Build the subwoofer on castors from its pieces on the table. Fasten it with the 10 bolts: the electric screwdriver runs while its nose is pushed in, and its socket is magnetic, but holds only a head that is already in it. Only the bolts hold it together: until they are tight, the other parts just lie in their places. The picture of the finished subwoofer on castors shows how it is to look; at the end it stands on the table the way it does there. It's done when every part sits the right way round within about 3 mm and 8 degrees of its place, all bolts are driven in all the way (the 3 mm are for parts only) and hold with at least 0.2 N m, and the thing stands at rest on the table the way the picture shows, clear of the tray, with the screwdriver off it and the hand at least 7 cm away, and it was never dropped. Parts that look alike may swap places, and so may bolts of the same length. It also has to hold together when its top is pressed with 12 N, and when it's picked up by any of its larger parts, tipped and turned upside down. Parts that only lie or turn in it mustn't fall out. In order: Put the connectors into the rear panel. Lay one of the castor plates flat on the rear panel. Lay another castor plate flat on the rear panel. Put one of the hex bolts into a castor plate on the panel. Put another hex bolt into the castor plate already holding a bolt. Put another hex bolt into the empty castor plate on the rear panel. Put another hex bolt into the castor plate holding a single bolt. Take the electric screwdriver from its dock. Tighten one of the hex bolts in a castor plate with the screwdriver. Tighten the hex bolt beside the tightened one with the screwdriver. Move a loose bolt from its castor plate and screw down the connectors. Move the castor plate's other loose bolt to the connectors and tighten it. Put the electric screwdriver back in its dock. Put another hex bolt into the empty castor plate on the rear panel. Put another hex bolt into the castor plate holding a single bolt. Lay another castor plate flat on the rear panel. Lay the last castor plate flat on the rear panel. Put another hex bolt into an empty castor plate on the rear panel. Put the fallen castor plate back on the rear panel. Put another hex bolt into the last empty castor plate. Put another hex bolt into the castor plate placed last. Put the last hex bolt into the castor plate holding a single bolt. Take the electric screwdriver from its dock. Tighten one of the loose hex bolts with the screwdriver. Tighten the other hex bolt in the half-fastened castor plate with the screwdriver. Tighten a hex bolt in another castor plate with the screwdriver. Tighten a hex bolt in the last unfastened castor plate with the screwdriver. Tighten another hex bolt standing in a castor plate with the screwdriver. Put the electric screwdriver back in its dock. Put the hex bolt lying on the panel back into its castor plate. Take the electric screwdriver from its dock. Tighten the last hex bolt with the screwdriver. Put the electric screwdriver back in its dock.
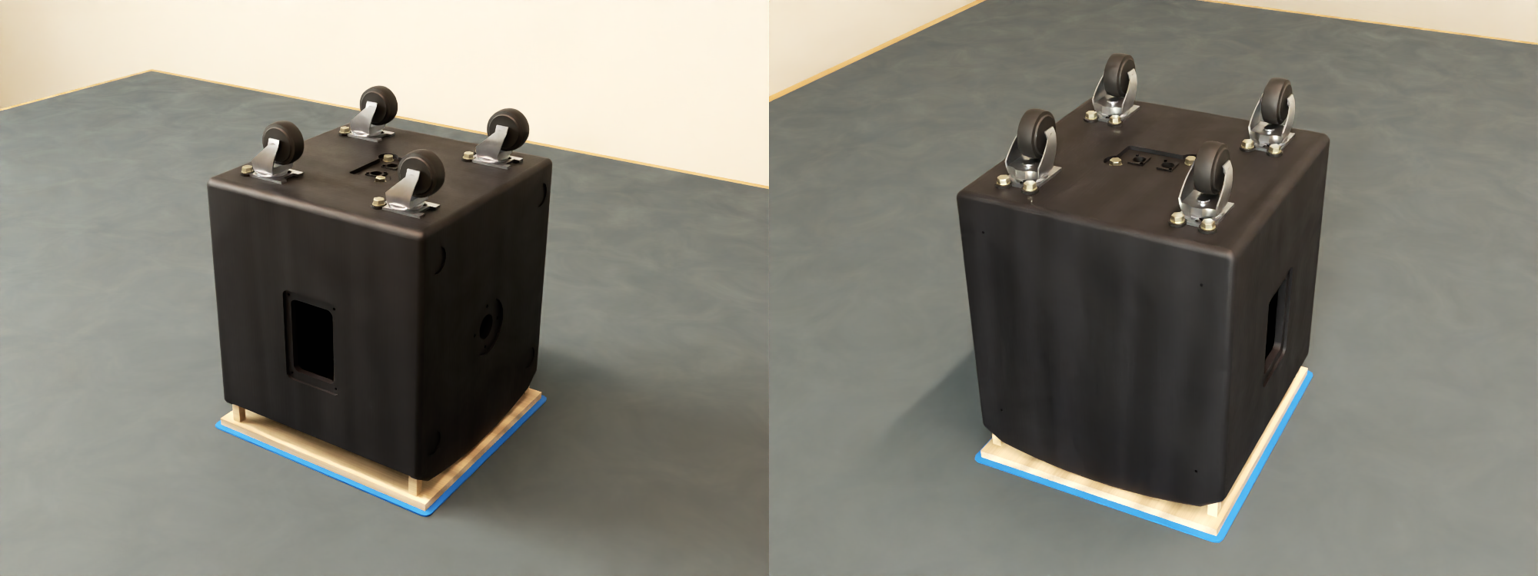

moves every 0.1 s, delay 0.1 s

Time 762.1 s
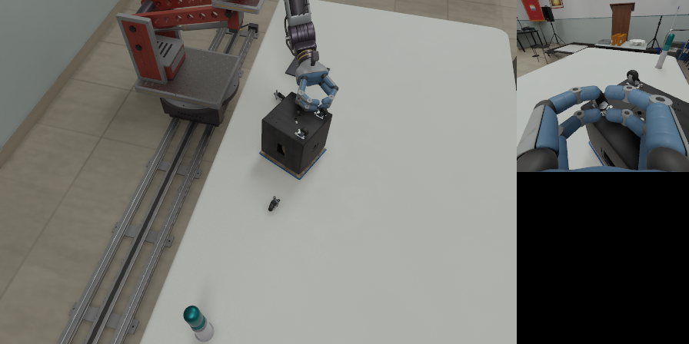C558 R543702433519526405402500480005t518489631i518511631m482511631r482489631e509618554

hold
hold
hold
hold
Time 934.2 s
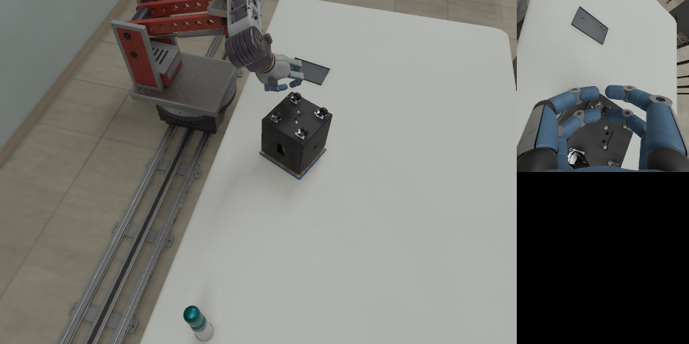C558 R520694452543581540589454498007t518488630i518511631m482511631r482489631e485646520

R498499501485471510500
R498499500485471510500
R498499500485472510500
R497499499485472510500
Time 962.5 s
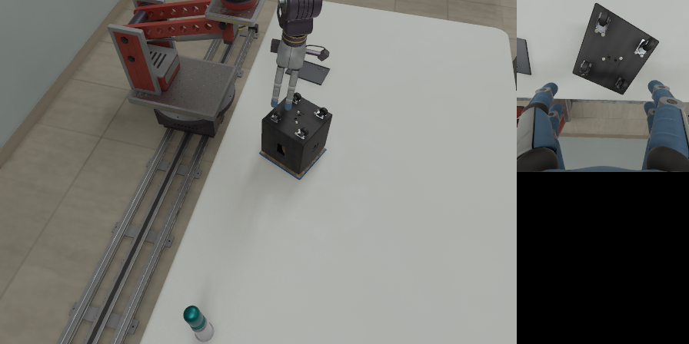C558 R518683437494600503474501403126t519426647i518574647m482574647r482426647e498624526

R506501499498534500500
R506501500498534500500
R506500500498533500500
R507501499498531500500
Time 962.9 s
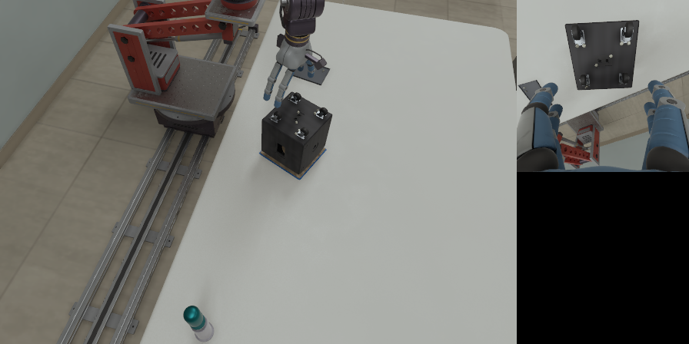C558 R520683437496600502432499427126t519426647i518574647m482574647r482426647e499625526

R507500499499530500500
R507499498499531500500
R508499497498533500500
R508500497498534500500
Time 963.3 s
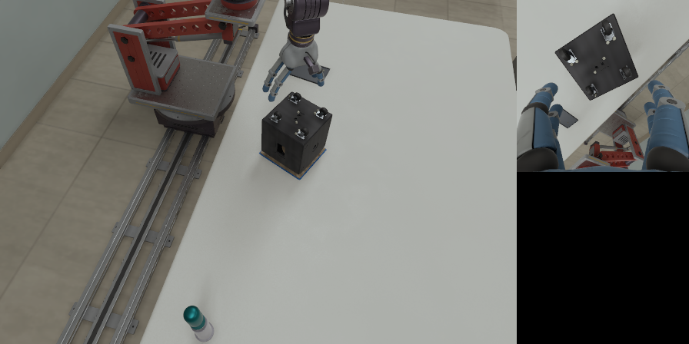C558 R523683436497600502407497464126t519426647i518574647m482574647r482426647e500626526

R508501496499534499500
R508501495499533499500
R508501495499533500500
R507500496499533500500
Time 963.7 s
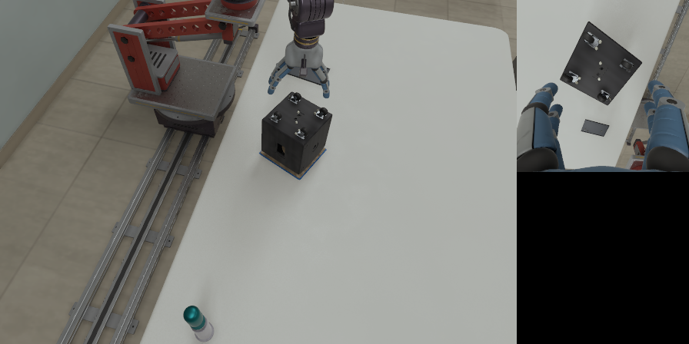C558 R526683434498600501401498512126t519426647i518574647m482574647r482426647e501629524

R506503495499532499500
R506506495499528499500
R506513496500522500500
R505520498500515500500
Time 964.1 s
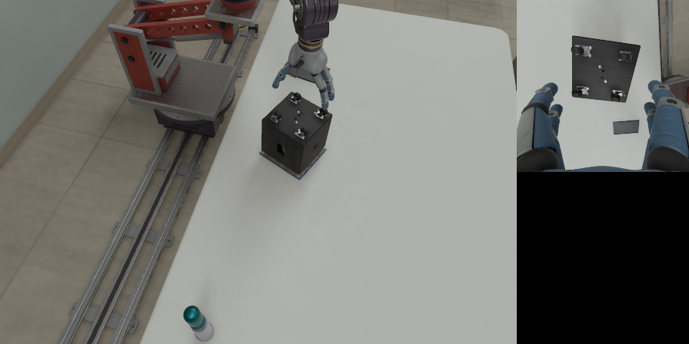C558 R529685432499600500415499553126t519426647i518574647m482574647r482426647e503633522

R502521499499510499500
R500519500
R499514500500501500500
R500508500
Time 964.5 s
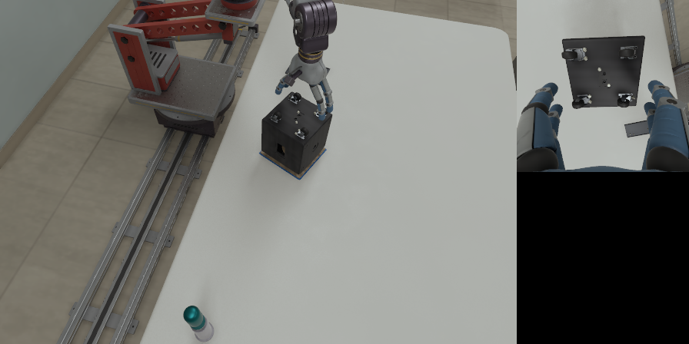C558 R530693432500600500422500563126t519426647i518574647m482574647r482426647e503633522

hold
hold
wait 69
R500498500500499500500
R499495500500497500500t500501500i500499500m500499500r500501500
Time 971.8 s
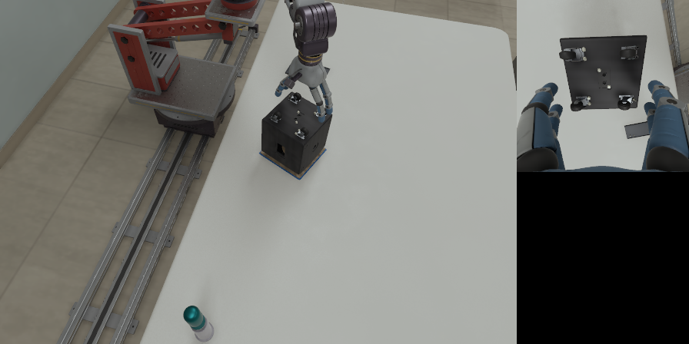C558 R530694432499600500422500563126t519426647i518574647m482574647r482426647e503633522

R498493501500491500500t500505500i500495500m500495500r500505500
R497492502500484500500t500508500i500492500m500492500r500508500
R497492504500478500500t500510500i500490500m500490500r500510500
R497493504500474500500t500510500i500490500m500490500r500510500
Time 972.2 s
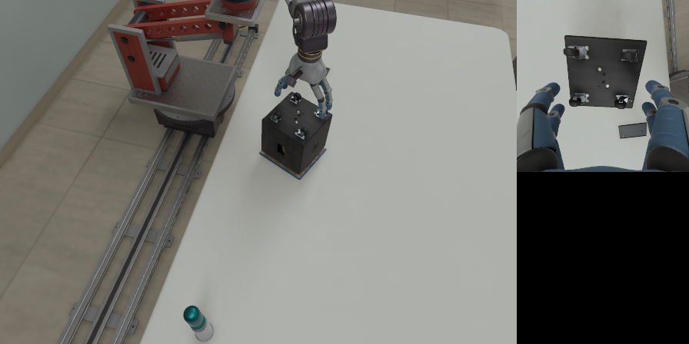C558 R529692432499600500415500552122t519431647i518569647m482569647r482431647e503632523

R496494504499470499500t500508500i500489500m500489500r500511500
R495495504499468499500t500506500i500490500m500490500r500511500
R495495505499467500500t500505500i500490500m500489500r500511500
R496496504499466500500t500506500i500489500m500489500r500511500
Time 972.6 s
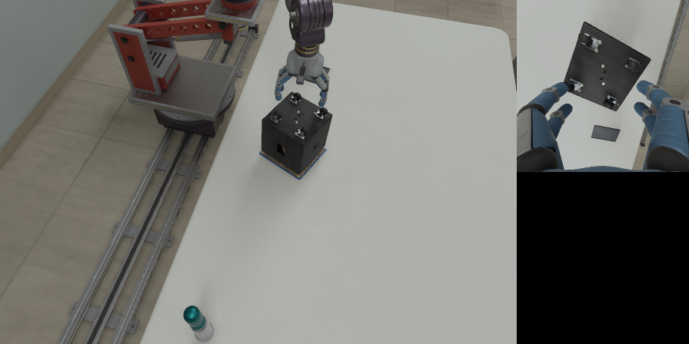C558 R528689434500600499401501513098t519442647i518556647m482556647r482444647e501627525

R496496503499466500500t500506500i500489500m500489500r500511500
R495496502500466500500t500507500i500489500m500489500r500511500
R495496501500466500500t500508500i500489500m500489500r500511500
R495496500499466500500t500509500i500489500m500489500r500512500
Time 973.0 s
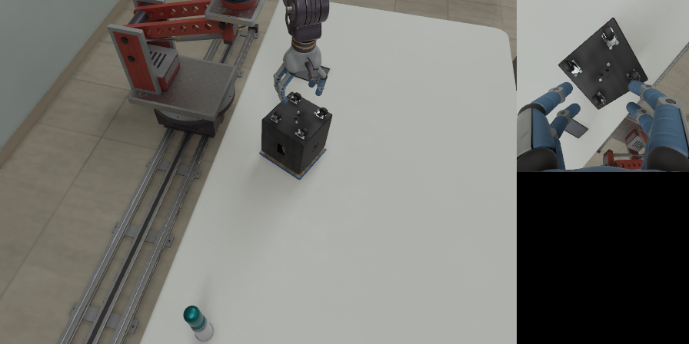C558 R526688435501600498406500465079t519449647i518544647m482544647r482457647e500624527

R496496501499467500500t500509500i500489500m500488500r500512500
R496497501499467500500t500508500i500489500m500494500r500505500
R496498500499468500500t500509500i500494500m500494500r500505500
R497499500499469500500t500510500i500496500m500496500r500504500
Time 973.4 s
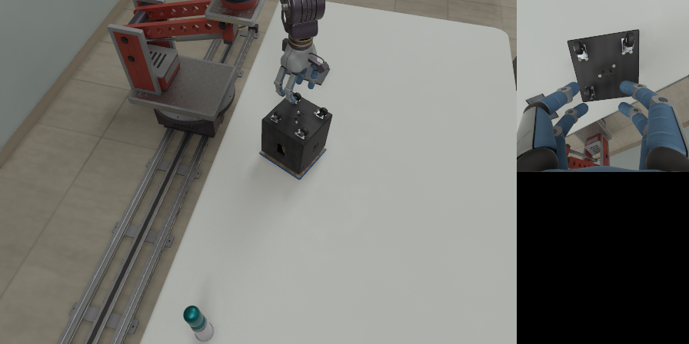C558 R524686436502600498434499425055t519460647i518531647m482531647r482469647e499622528

R498500500499469500500i500498499m500498499r500501499
R498500501499467500500t500505499i500490498m500489498r500510498
R498500501498466500500t500512497i500480494m500480494r500520494
R499500501498467500500t500516495i500475491m500474491r500526491
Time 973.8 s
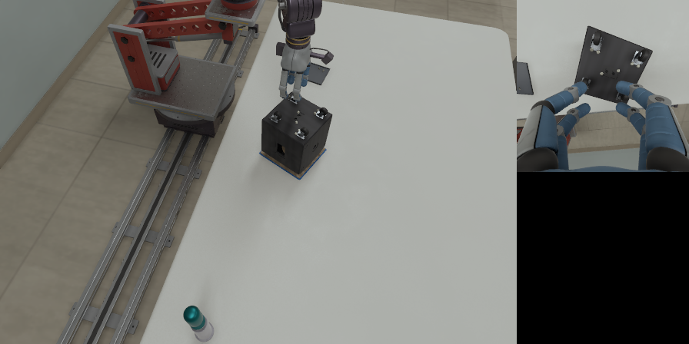C558 R523686436502600497474498403040t519470647i518526646m482527646r482473646e498621528

R500500501499467501500t500501501i500507502m500507502r500494502
R501501500499466501500t500494502m500515504
R502500500498466500500
R502499501498467500500i500508501
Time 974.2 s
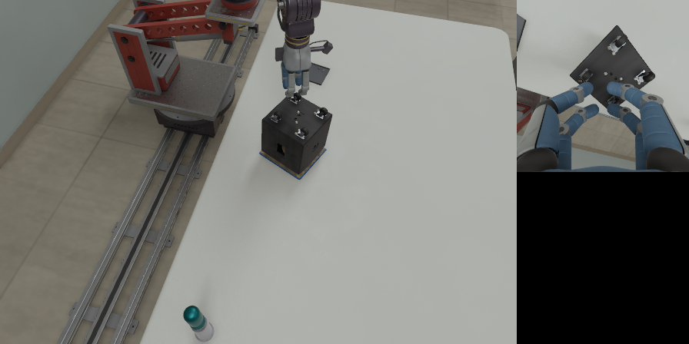C558 R523686436503600497523496403027t519476646i518519645m482519645r482481645e498620529

R502499502498468501500
R503500501499469501500r500499500
R503501501499469501500
R503503501498468501500
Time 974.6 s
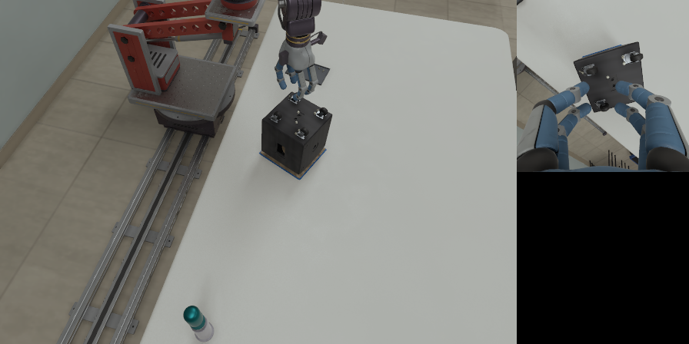C558 R524686436504600496564494424038t519473646i518527646m482526646r482473647e498619530

R504503501498467500500
R505504501498466501500
R505505501498466501500
R505504502498466501500
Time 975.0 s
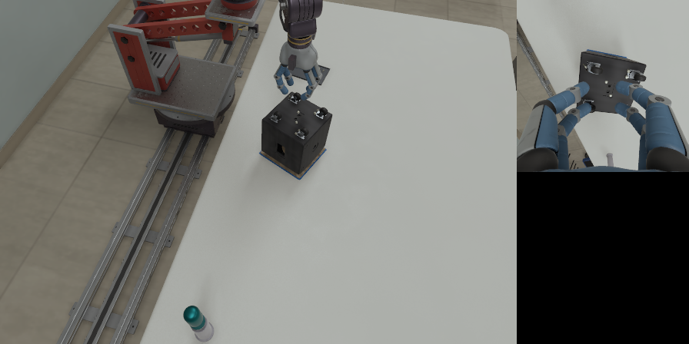C558 R525687437505600496592494462038t519473646i518527646m482526646r482473647e498619530

R505505502498467501500
R505505503498467501500
R505504503497466501500
R506505504497466501500
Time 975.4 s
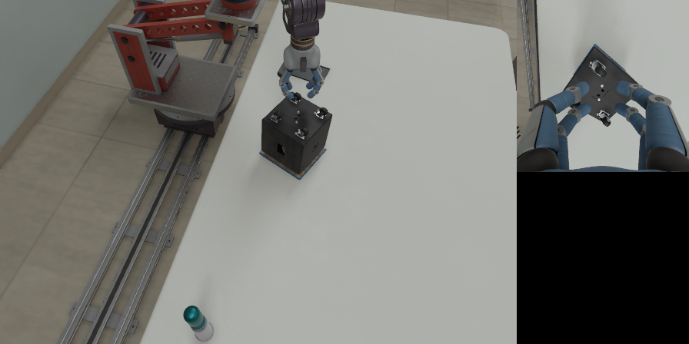C558 R528689438505600495599495509038t519473646i518527646m482526646r482473647e499618531

R505504505498468501500
R504504505498470501500
R503504505498472501500
R503503505498473501500
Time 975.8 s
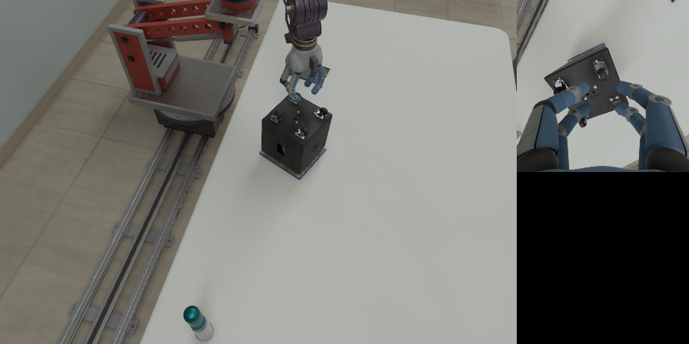C558 R530691439506600495584498554038t519473646i518527646m482526646r482473647e500616533

R502503504498479501500
R502502503499486501500
R501501501500493500500
hold
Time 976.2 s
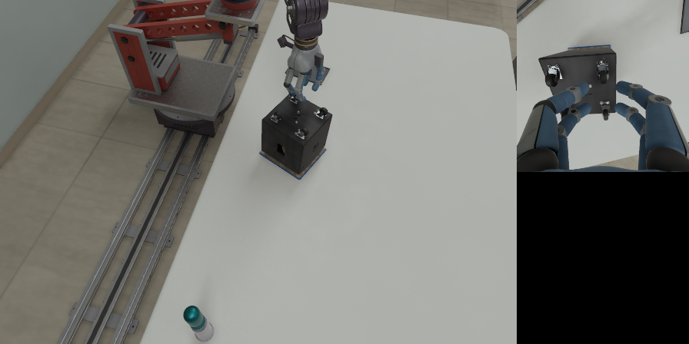C558 R531692441506600494564500577038t519473646i518527646m482526646r482473647e500615534

hold
hold
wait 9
R500503501t500502500i500498500m500499500r500503499
R499511502499500501500t500504500i500495500m500496500r500505499
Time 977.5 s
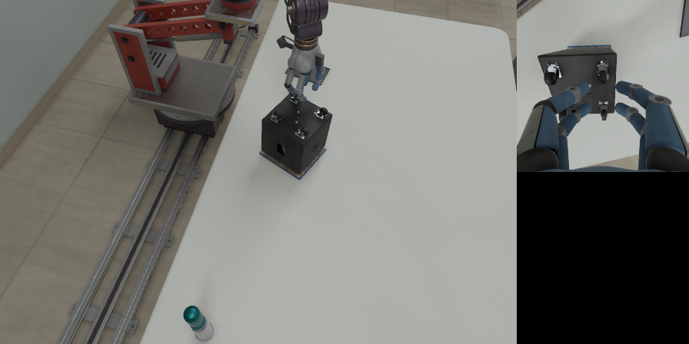C558 R531692441507600495562500578038t519473646i518527646m482526646r482473647e500615534

R499518502t500504500r500505500
R499518502t500504500m500496500
R499515501t500504499i500494499m500494499r500506499
R499510500t500511497i500484495m500485496r500516495
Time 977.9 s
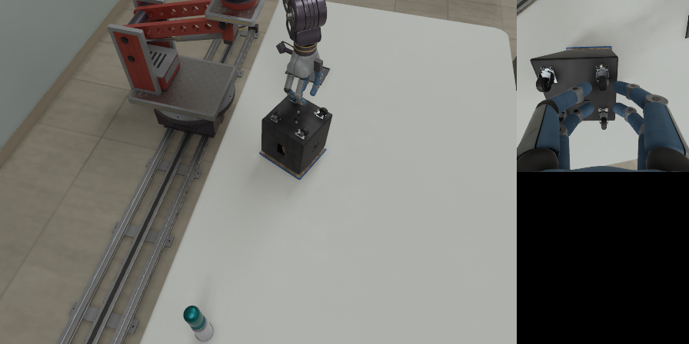C558 R530698442506600494562501578029t519477646i518522646m482523646r482478647e500615534

R500507500t500499500i500501500m500500501r500499500
R500503500t500497501i500504501r500496501
Rt500494502i500508502
Rt500498501i500504501
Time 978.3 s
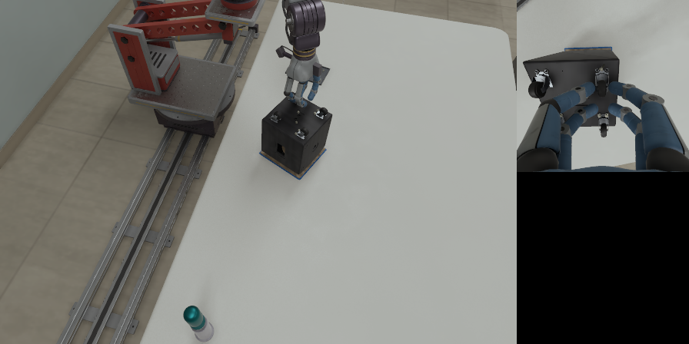C558 R530701442506600494562501578022t519480646i518518645m482518646r482482646e500616533

Ri500501501
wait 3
Rt500503500i500497500m500496500r500502501
Rt500505500i500494500m500494500r500504501
Rt500505500
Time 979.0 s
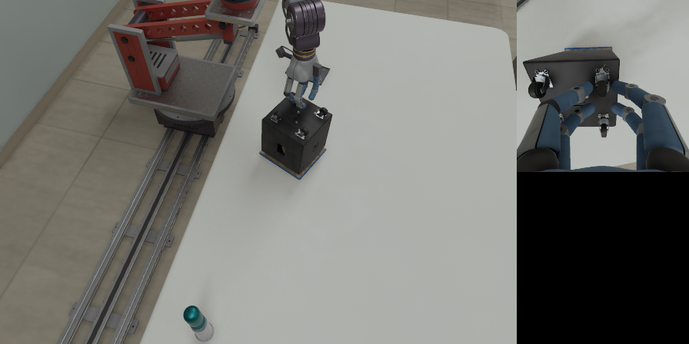C558 R530701442506600494562501578025t519479647i518520647m482520647r482480647e500616533

Rt500505500i500494500m500494500r500506500
Rt500505500i500494500m500494500r500506500
Rt500501500i500499500m500494500r500506500
Ri500499499m500494499r500506499
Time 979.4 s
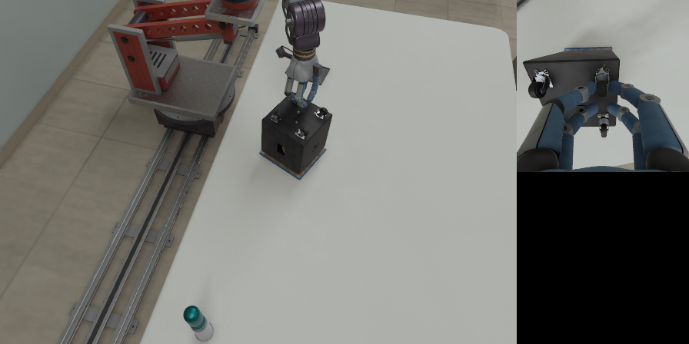C558 R530701442506600494562501578016t519484647i518516648m482513647r482486647e500616533

Rm500494500r500507500
Rm500494500r500506500
Rr500505500
Rt500504499i500495498m500497498r500503498
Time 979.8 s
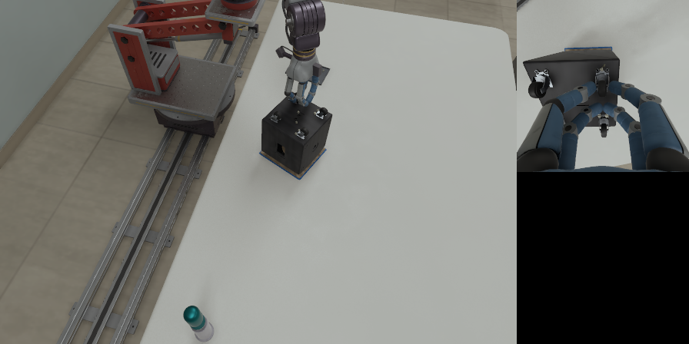C558 R530701442506600494562501578017t519483647i518516647m482507647r482492647e500616533

Rt500507497i500490496m500493495r500508495
Rt500510496i500485494m500488493r500512493
Rt500510496
hold
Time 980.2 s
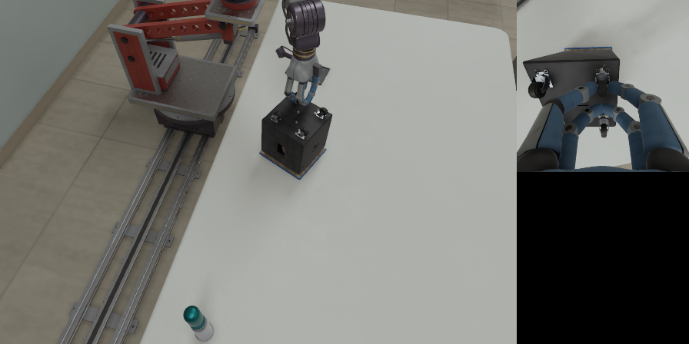C558 R530701442506600494562501578014t519485646i518515646m482505645r482495645e500616533

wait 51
R500499500i500487495
hold
R500498500
R501499500
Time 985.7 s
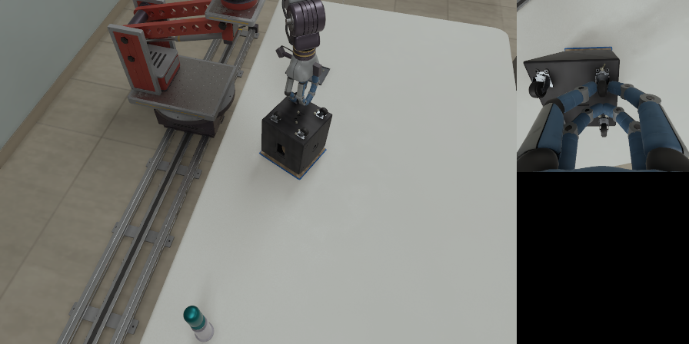C558 R530701442506600494562501578014t519485646i518515646m482505645r482495645e500616533

R501499499
R502499499
R503499498
R504499498
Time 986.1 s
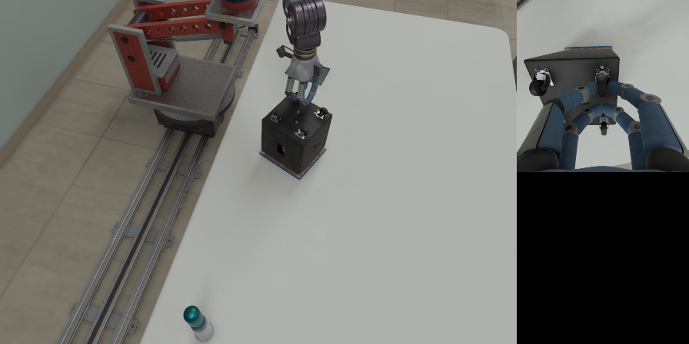C558 R531701442506600494562501578014t519485646i518515646m482505645r482495645e500616533

R503499497
R503496498
R503494498
R502490499
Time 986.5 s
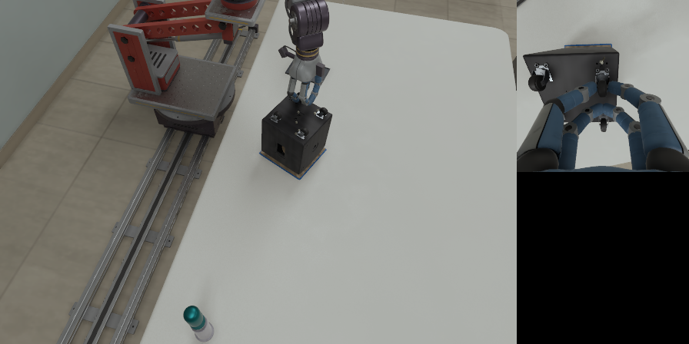C558 R532700441506600494562501578014t519485646i518515646m482505645r482495645e501617532

R500489499
R500492499
hold
hold
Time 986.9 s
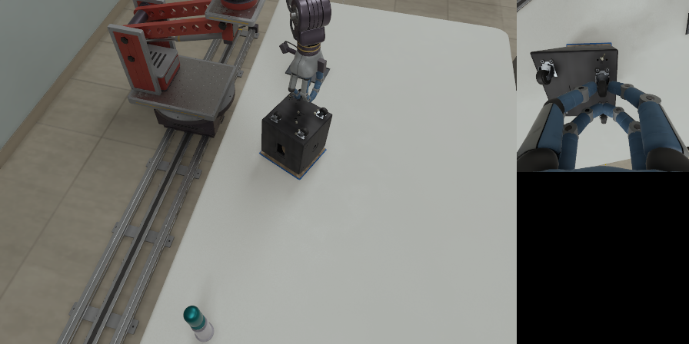C558 R533696440506600494562501578014t519485646i518515646m482505645r482495645e501617533

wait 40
R500497500
R500493500
R499486501
R499480504
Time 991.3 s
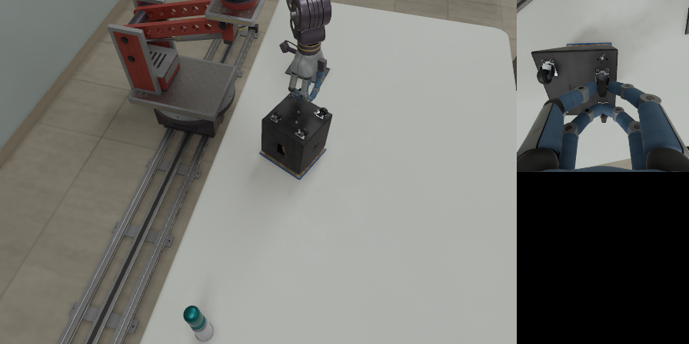C558 R533695440506600494562501578014t519485646i518515646m482505645r482495645e501617533

R498477511
R497477521
R496482532
R496490542
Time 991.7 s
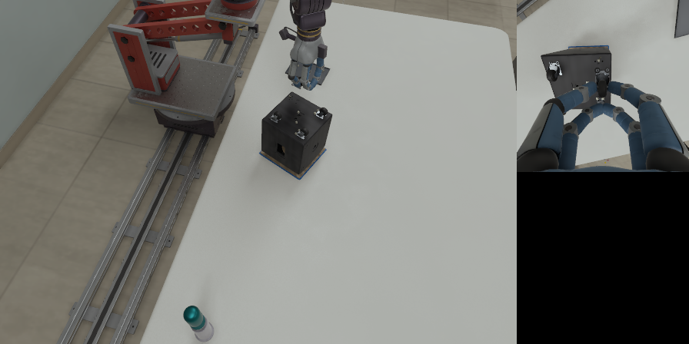C558 R532686445506600494563501578014t519485646i518515646m482505645r482495645e500611538

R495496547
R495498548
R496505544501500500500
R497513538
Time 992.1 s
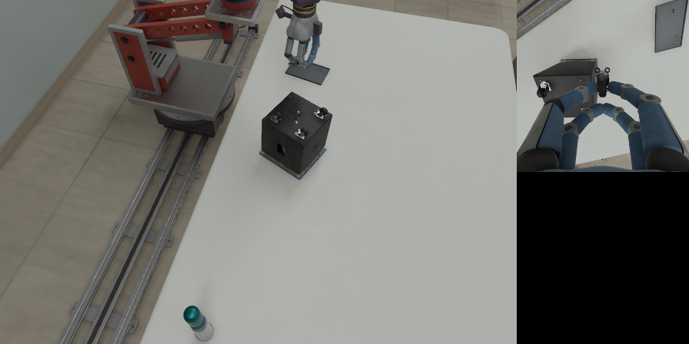C558 R529684463506600493563501578013t519486646i518514646m482505645r482495645e496596554

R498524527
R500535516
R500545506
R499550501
